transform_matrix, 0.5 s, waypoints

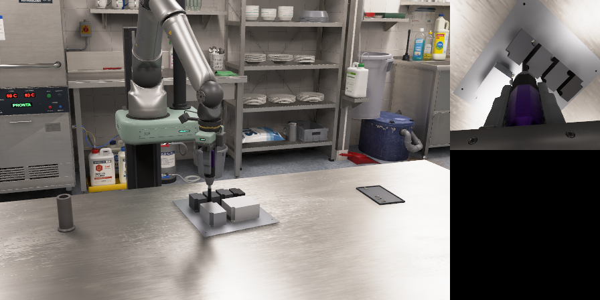R 507 103 147, -5 2 -100, -77 63 5, 31. Base. Camera 1755 -285 595, -90 31 -29, 32 95 2
matrix: -0.634 -0.772 -0.047 0.507 -0.774 0.633 0.022 0.103 0.013 0.051 -0.999 0.147; gripper: 0.031
base: 0.000 0.000 0.000

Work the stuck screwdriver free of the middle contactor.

matrix: -0.636 -0.772 -0.002 0.502 -0.772 0.636 -0.007 0.108 0.007 -0.003 -1.000 0.146; gripper: 0.021
